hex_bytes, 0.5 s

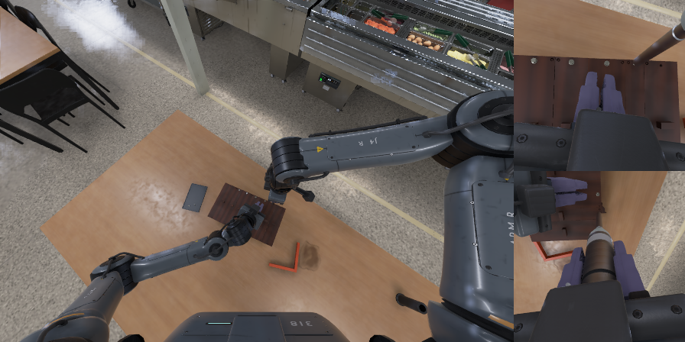R 70 607 153, 1 100 0, 27 0 96, 34. L 10 755 139, 33 77 55, 85 0 -53, 8. Base. Head 0 68. Camera 940, 0 93 38, 100 0 0

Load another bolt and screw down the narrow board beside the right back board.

7FF7FD81A800800800FFF800800800800800800E7E800800800800800
